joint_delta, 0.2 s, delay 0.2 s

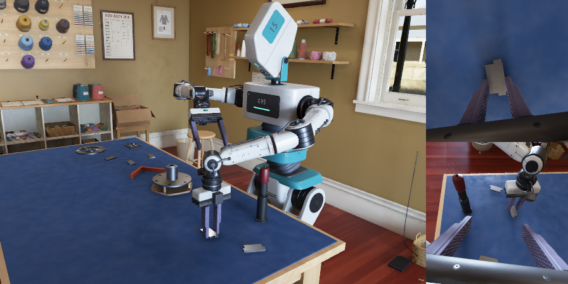R joints 95 40 -87 116 -84 49 1, 438 36 261, 18 68 -71, 97 -26 0, 103. L joints 84 28 -103 62 93 -73 -56, 577 226 14, -1 0 -100, -100 1 1, 32. Torso joints 331. Base. Camera 1215 1081 622, -58 -78 -26, -81 59 3

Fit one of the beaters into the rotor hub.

R473412455465408453570456 L525572546585548473477468 T501 B500500500
